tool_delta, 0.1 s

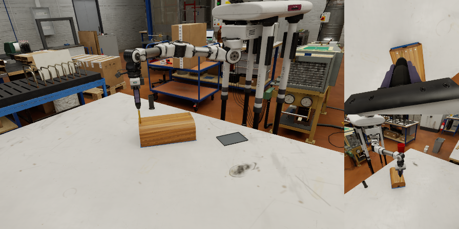R -206 401 1070, -1 100 1, -16 -1 99, 31. Base. Camera 661, -2 42 90, 100 5 0

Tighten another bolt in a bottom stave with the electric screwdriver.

R500500505500499501469
